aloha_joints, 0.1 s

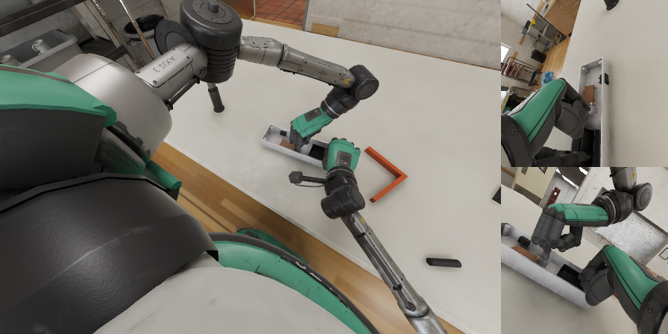R joints 21 23 -58 114 -34 -53 66, 478 44 38, 52 21 -83, 81 17 56, 0, tips 21 44 80, 18 45 123, 6 43 74, -10 40 66, -22 38 60. L joints 96 19 -111 74 -79 104 -1, 467 131 37, -10 -9 -99, 61 -80 2, 0, tips 21 -44 80, 17 -49 125, 6 -44 74, -10 -40 66, -22 -39 59. Torso joints 221. Base. Head 35 54. Camera 121 42 493, 35 34 -87, 57 -82 -9
[1.674, 0.336, -1.931, 1.297, -1.377, 1.819, -0.015, 0.00, 0.021, -0.044, 0.080, 0.017, -0.049, 0.125, 0.006, -0.044, 0.074, -0.010, -0.040, 0.066, -0.022, -0.039, 0.059, 0.374, 0.401, -1.004, 1.985, -0.591, -0.928, 1.155, 0.00, 0.021, 0.044, 0.080, 0.018, 0.045, 0.123, 0.006, 0.043, 0.074, -0.010, 0.040, 0.066, -0.022, 0.038, 0.060, 0.221, 0.000, 0.000, 0.000, 0.617, 0.943]

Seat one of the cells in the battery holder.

[1.665, 0.337, -1.935, 1.295, -1.378, 1.814, -0.018, 0.00, 0.021, -0.044, 0.080, 0.015, -0.063, 0.127, 0.006, -0.043, 0.074, -0.010, -0.040, 0.065, -0.022, -0.039, 0.059, 0.370, 0.401, -1.005, 1.985, -0.596, -0.928, 1.156, 0.00, 0.021, 0.045, 0.081, 0.018, 0.046, 0.124, 0.006, 0.043, 0.075, -0.010, 0.040, 0.066, -0.022, 0.038, 0.059, 0.221, 0.000, 0.000, 0.000, 0.615, 0.943]
